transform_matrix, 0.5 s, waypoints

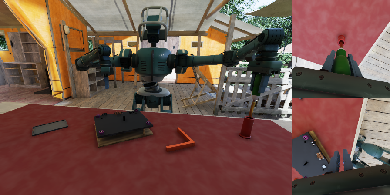R 351 -260 184, 0 1 -100, -94 -34 -1, 12. L 507 489 239, 0 1 -100, -98 -17 0, 34. Base. Camera 1133 71 370, -95 -11 -30, -12 99 2
right matrix: 0.344 -0.939 0.001 0.351 -0.939 -0.344 0.012 -0.260 -0.011 -0.005 -1.000 0.184; gripper: 0.012
left matrix: 0.174 -0.985 -0.005 0.507 -0.985 -0.174 0.008 0.489 -0.009 0.003 -1.000 0.239; gripper: 0.034
base: 0.000 0.000 0.000

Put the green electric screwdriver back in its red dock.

right matrix: 0.344 -0.939 0.002 0.351 -0.939 -0.344 0.012 -0.261 -0.011 -0.006 -1.000 0.184
left matrix: 0.173 -0.985 -0.005 0.507 -0.985 -0.173 0.010 0.491 -0.010 0.003 -1.000 0.190; gripper: 0.000
